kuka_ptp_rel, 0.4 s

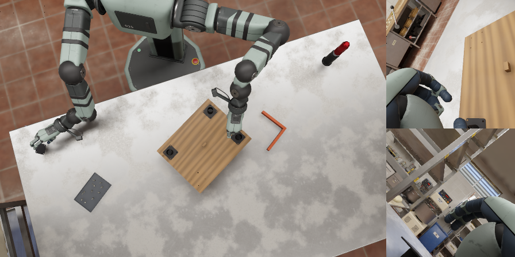R joints 91 -6 4 67 69 34 56, 646 -348 60, 52 -52 -68, 48 -48 73, 53, tips 12 6 104, 20 72 105, 5 72 105, -8 34 55. L joints 171 84 35 117 81 5 -53, 433 423 244, 1 0 -100, -99 -14 -1, 16, tips 14 -19 91, 14 -59 92, 6 -36 62, -8 -34 55. Torso joints 678. Base. Camera 645 330 1418, -15 -3 -99, -21 98 0

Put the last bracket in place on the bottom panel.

R: PTP_REL {A1 -3.83, A2 0.98, A3 -1.79, A4 -6.99, A5 -3.85, A6 -0.90, A7 -3.73}
R: GRIP(53.8)
L: PTP_REL {A1 0.03, A2 0.06, A3 0.00, A4 -0.02, A5 0.03, A6 0.01, A7 -0.05}
